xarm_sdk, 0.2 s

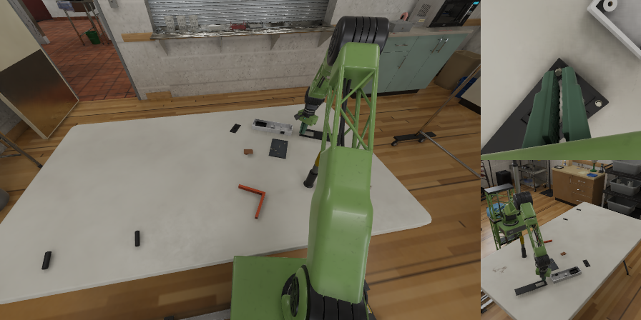R 913 -155 15, -13 7 -99, 78 63 -6, 6. Base. Head 2 48. Camera 19 197 747, 67 2 -74, 3 -100 0
arm.set_servo_cartesian([912.9, -155.2, 14.7, -176.8, -7.7, 128.6])
arm.set_gripper_position(49)
base.move(0.0, 0.0, 0.0)
head.move(1.9, 47.9)

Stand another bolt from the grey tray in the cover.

arm.set_servo_cartesian([912.9, -155.2, 15.2, -176.8, -7.7, 128.6])
arm.set_gripper_position(0)
base.move(0.0, -0.1, 0.0)
